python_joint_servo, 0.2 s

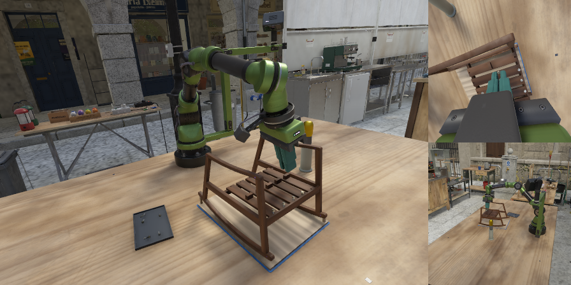R joints 13 44 20 62 -24 95 -114, 525 45 169, -6 30 -95, 100 -4 -7, 6. Camera 871 -317 416, -84 41 -35, 47 88 -9
arm.servo_j([0.218, 0.766, 0.342, 1.074, -0.422, 1.655, -1.993])
arm.gripper.move(0.006)

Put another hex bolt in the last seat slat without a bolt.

arm.servo_j([0.157, 0.874, 0.347, 0.930, -0.488, 1.661, -2.087])
arm.gripper.move(0.000)
